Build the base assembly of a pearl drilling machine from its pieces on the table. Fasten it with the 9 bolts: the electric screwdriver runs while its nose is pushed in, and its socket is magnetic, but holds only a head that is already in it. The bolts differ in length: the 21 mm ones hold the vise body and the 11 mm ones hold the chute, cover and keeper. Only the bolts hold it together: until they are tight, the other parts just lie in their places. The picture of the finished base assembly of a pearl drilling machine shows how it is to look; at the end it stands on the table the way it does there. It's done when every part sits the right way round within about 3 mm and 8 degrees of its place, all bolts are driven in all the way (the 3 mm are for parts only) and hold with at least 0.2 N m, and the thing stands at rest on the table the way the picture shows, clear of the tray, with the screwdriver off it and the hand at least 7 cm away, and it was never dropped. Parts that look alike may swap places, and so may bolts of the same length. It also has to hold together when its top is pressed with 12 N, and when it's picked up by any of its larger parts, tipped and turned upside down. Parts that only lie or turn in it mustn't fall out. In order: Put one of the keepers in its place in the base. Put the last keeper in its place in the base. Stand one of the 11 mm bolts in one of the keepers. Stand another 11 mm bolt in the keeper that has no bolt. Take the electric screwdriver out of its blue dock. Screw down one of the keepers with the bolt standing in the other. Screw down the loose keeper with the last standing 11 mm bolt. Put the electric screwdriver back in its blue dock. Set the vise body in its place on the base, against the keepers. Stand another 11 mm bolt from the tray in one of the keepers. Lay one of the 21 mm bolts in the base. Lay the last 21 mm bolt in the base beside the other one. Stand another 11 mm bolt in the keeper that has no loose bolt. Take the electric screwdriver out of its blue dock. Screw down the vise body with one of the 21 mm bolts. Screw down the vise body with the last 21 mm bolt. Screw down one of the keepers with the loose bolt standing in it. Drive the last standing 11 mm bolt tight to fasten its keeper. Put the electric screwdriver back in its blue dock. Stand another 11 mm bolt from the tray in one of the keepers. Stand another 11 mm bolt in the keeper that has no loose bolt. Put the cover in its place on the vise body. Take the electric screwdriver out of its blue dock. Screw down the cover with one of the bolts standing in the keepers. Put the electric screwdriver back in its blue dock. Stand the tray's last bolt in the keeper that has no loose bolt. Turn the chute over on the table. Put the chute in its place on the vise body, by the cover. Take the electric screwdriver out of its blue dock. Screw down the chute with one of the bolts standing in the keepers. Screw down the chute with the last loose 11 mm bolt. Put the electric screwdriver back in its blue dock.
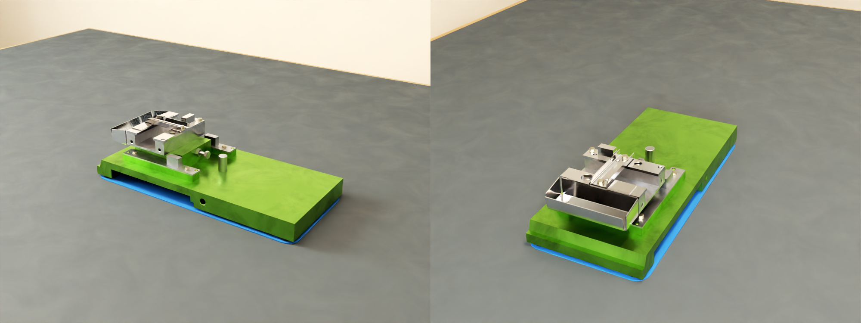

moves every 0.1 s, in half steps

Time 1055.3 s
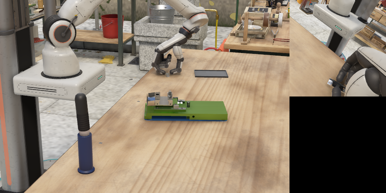C519 R530663768500598480400500499005t524547655i525584657m509562605r486557594l470556585e481547754

Rt500503500i500494500
Rt500503500i501494500
Rt500504500i501494500
Rt500501499i500498498
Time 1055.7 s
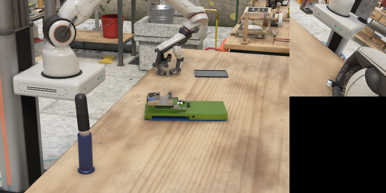C519 R530662768500598480400500499002t524548656i526581658m509562605r486557594l470556585e481546754

Rt501503497i501496496m500500497r500500497l500500497
Rt501505497i501495496m500500495r500500496l501500496
R498498499r500500496
Rt500507497m500500495r500500496l501501496
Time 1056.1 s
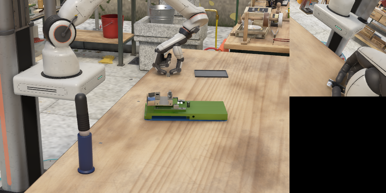C519 R530663768500598480400500499002t525548655i526580657m509562601r486557590l470556581e481547754

Ri501495498m500500496r500501496
Rm500500496r500501496l501501497
Rm500500496r500501496l500501497
Rm500500496r500501496l500501497
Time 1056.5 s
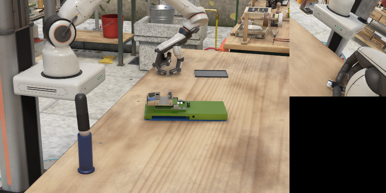C519 R530662768500598480400500499002t524548655i526580657m509562594r486558584l470558576e481547754

Rt501506498m500500496r500501496l500501497
Rm500501496r500501497l500501497
Rr499501497
Rm500502498r499502498l500501498
hold
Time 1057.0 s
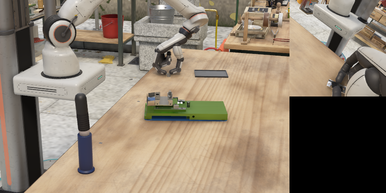C519 R530662768500598480400500499003t524548655i526580657m509564589r486560580l469559572e481547754

R498496499r500502499
R499482497t502506497
R499468497
R499464497
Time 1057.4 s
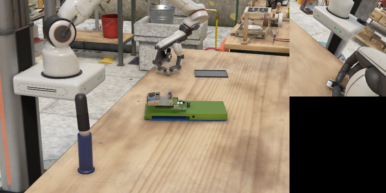C519 R530658768500598480400500499003t525548655i526580657m509564589r486561579l469559572e480545753

R498468499
R496480498
hold
hold
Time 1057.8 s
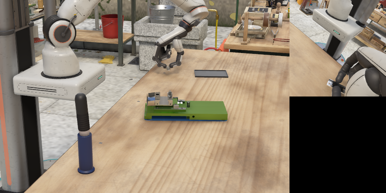C519 R530655768500598480400500499003t525548655i526580657m509564589r486561579l469559572e479543752

hold
hold
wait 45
R500490496501502498500
R502466486502506494500
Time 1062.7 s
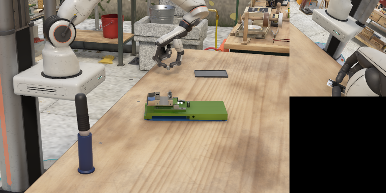C519 R530654767501598481400501501003t525548655i526580657m509564589r486561579l469559572e479543752

R505448474506514492500
R505452467508524490500
R507468468508532490500
R505478467508534490500
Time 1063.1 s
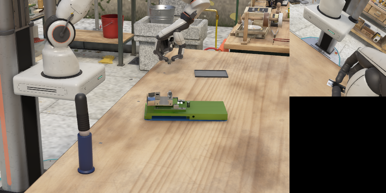C519 R532645761505599485402508520003t525548655i526580657m509564589r486561579l469559572e473536745

R504484469510534491500
R504486469509536493500
R503488471509536493500
R503490473509534493500
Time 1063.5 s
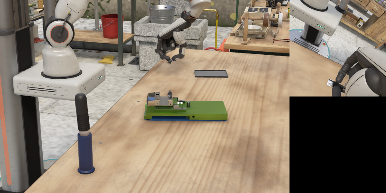C519 R533643755508599491412511546003t525548655i526580657m509564589r486561579l469559572e469531737

R501490472508534492500
R501488472507536494500
R502488475509536495500i500495498
R504488476509536493500
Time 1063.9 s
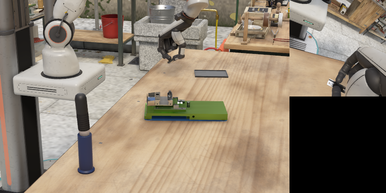C519 R534641750510599494428511569003t525548655i526581657m509564589r486561579l469559572e464527731

R502490475507536494500
R502490475507536494500t500506497
R502492475507534494500
R502492475507536494500
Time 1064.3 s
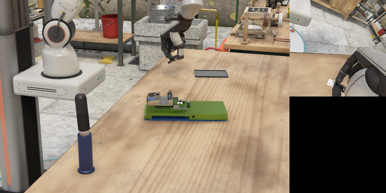C519 R535639746512599496447510584003t525549655i526581658m509564589r486561579l469559572e458524726

R502492475506536496500i501494497
R501492472506534496500
R500494470506534496500
R499494471507536494500
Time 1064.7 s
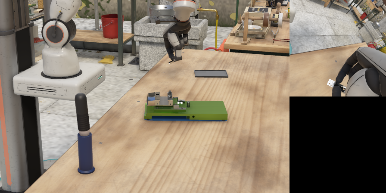C519 R536638739514599497476506597003t525549654i526581658m509564589r486561579l469559572e452521723

R498494473506536496500
R499494476506536496500
R501494477506536496500
R501494477504536495500
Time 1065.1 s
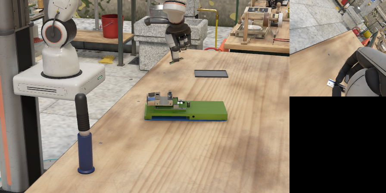C519 R537637734516599497504502600003t525549654i526581658m509564589r486561579l469559572e446519722

R499494476504536495500
R497492475506536496500
R496490472506536496500
R497490471503536497500
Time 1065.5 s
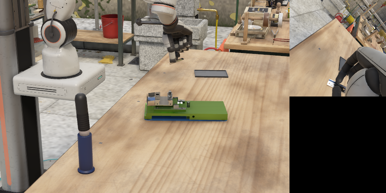C519 R537636728517598497532497595003t525549654i526581658m509564589r486561579l469559572e438517722

R498492473503536497500
R499492471505536498500
R497494471505536498500
R497494471504536495500
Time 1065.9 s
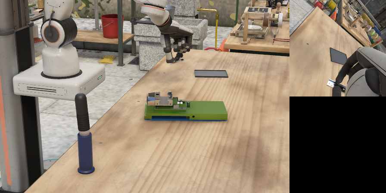C519 R537635722517598497557493582003t525549654i526581658m509564589r486561579l469559572e432515723

R496494472504536495500
R496494472503536497500t500505498
R497496471503536497500
R496496468505536498500
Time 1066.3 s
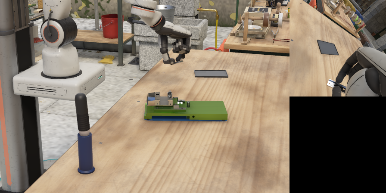C519 R536634716519598495577488563003t524549655i526581658m509564589r486561579l469559572e425514725

R494494467505538498500
R496496468503538497500
R496496468503536497500
R495494465503536497500
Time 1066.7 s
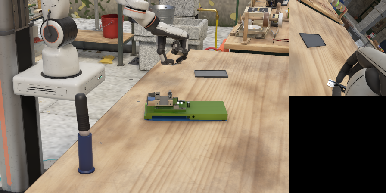C519 R536633708519598495591485538003t524549655i526581658m509564589r486561579l469559572e419514727

R494494467505536498500
R492496466505536498500
R492498466503536497500
R491496466505536498500
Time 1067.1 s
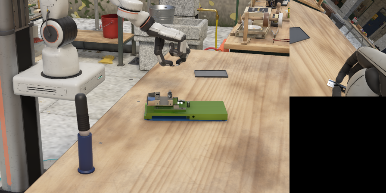C519 R534632701519598494598482511003t524549655i526581658m509564589r486561579l469559572e415514729

R488496467505536498500
R489496465505536498500t501505498
R491498464505536498500
R491498464505536498500
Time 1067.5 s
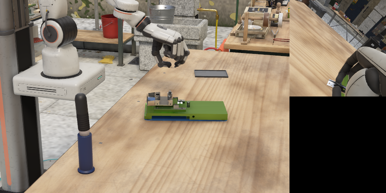C519 R532632693519598495597480483003t525549655i526581658m509564589r486561579l469559572e411514731

R489500465505538498500
R487498464504538500500
R486500466504536500500
R486498466506534500500
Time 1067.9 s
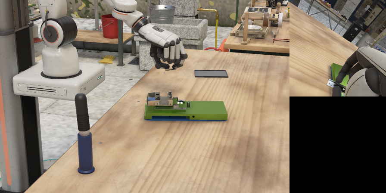C519 R530632685519598495588481456003t525549655i526581658m509564589r486561579l469559572e409515732

R486498466507536499500
R486498466506536500500
R486498466506536500500
R484498465506536500500i501494496
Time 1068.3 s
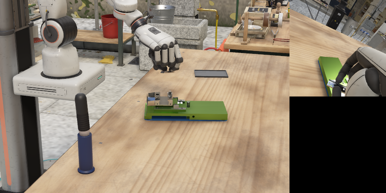C519 R526632678518598496572484432003t525549655i526581658m509564589r486561579l469559572e409515732

R485498463506536500500
R485498463506536500500
R484500465506536500500i501494497
R482500464508536501500
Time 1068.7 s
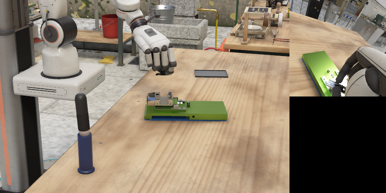C519 R522632670518598497550489414003t525548655i526580657m509564589r486561579l469559572e411514731

R481500464508536501500
R480502465506536500500
R480502465506536500500
R479504463506536500500
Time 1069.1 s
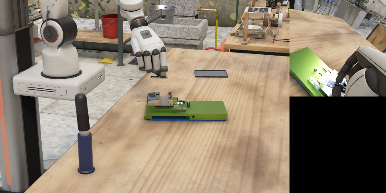C519 R518633662517598499525495403003t525548655i526580657m509564589r486561579l469559572e414514730

R475506461507536503500
R473506461507536503500
R471506462506532502500
R472510464503522503500
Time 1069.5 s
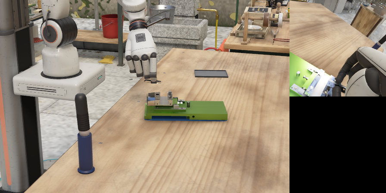C519 R511634654516599500500500400003t525548655i526580657m509564589r486561579l469559572e419514727

R475510472500514504500
R487506486
hold
hold
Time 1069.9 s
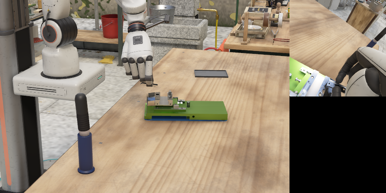C519 R509636651515599500496501400003t525548655i526580657m509564589r486561579l469559572e421514726

hold
hold
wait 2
Ri501495498
hold
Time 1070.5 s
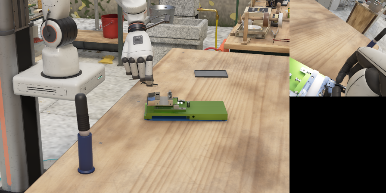C519 R509636651515599500496500400003t525548655i526580657m509564589r486561579l469559572e421514726

hold
hold
hold
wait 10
R513500499501500498500
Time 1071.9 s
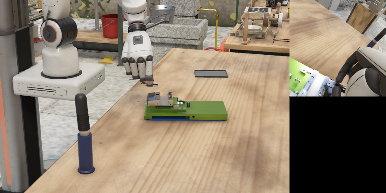C519 R509636651515599500496500400003t525548655i526580657m509564589r486561579l469559572e421514726

R533502499502500496500
R542508498501500492500
R544516499498500488500
R535524500498500488500
